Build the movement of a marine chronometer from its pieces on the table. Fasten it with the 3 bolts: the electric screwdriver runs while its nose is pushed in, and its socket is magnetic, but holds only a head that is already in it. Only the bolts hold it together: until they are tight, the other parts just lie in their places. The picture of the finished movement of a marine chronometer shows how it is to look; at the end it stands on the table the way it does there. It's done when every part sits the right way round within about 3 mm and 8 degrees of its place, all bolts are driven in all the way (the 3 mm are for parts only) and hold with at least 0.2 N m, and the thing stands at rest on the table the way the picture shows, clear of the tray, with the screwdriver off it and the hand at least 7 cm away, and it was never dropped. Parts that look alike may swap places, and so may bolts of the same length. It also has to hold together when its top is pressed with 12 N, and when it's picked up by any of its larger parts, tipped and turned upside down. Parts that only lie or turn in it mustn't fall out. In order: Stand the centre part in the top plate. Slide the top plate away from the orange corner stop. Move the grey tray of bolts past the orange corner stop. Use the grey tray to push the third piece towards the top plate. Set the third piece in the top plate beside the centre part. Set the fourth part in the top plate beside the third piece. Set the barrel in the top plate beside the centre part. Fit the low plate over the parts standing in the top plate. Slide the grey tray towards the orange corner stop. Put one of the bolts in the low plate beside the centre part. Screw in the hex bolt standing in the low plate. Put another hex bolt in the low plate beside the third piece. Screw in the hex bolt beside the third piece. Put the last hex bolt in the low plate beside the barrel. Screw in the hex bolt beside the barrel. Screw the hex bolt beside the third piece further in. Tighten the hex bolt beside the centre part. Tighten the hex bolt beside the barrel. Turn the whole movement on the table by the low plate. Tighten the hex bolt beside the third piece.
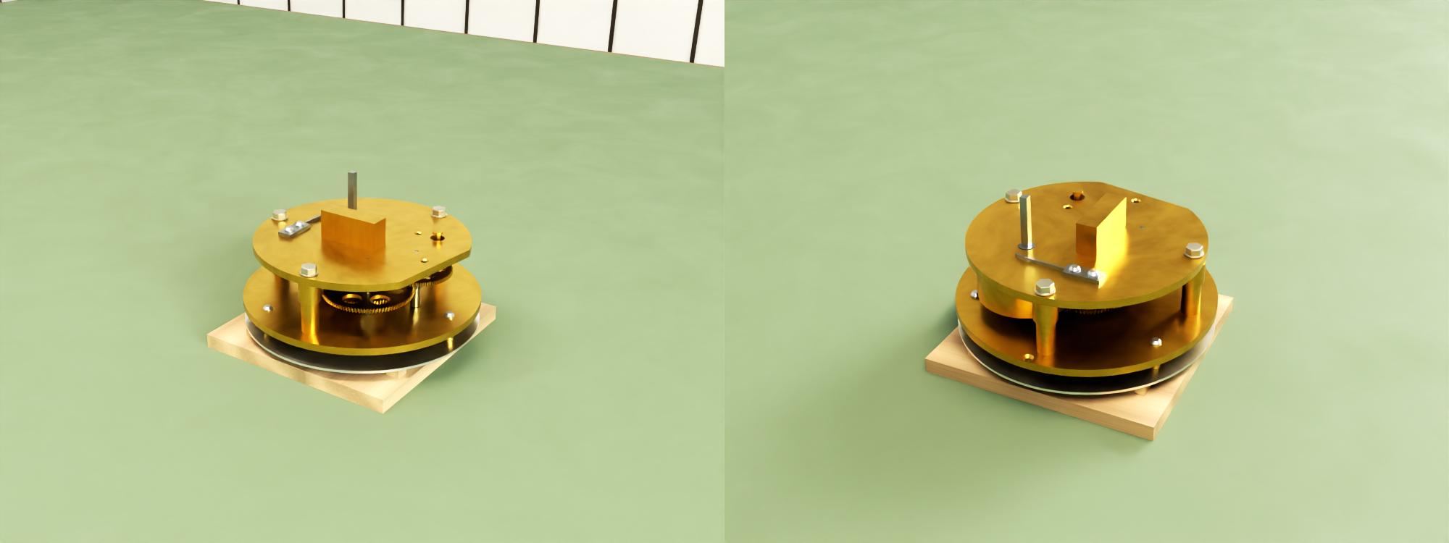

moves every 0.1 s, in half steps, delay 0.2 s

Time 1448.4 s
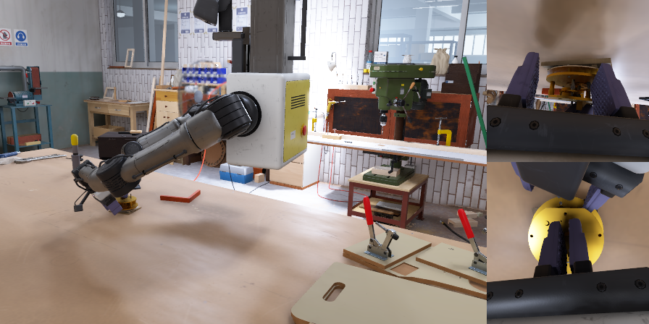C513 R386625643486593465404496528008e459553696 L380634636541584535438498579060e408581554

R500502498497500506500 L491498491493502513500
L485498488490502517500
R498502498 L483498486486502519500
L485498489486500517500
L487500489489500513500
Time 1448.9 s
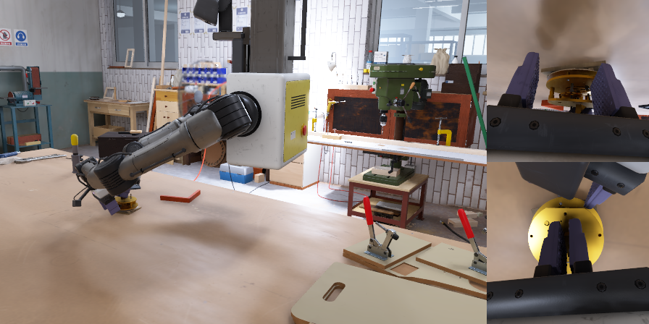C513 R386625643483592464404493528008e460554697 L378634635530591527440496580060e407579553

L491500493493500507500
hold
hold
hold
hold
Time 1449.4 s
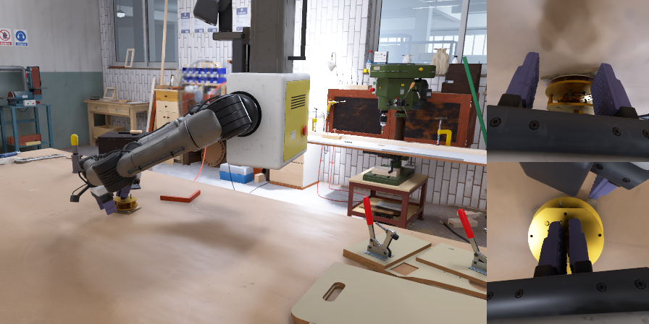C513 R386625643483592464404493528008e460554697 L376634633523595521440497580060e406577553

hold
hold
hold
hold
hold
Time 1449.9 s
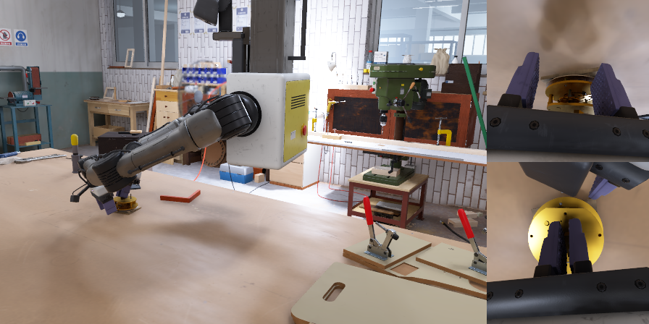C513 R386625643483592464404493528008e459554697 L376634633523595521440497580060e406577553

hold
hold
hold
hold
hold
hold
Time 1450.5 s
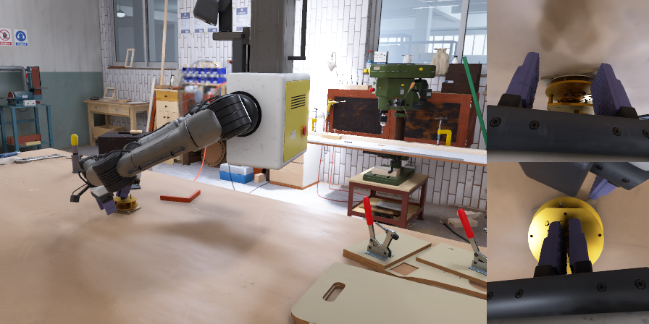C513 R386625643483592464404493528008e459554697 L376634633523595521440497580060e406577553

hold
hold
hold
hold
hold
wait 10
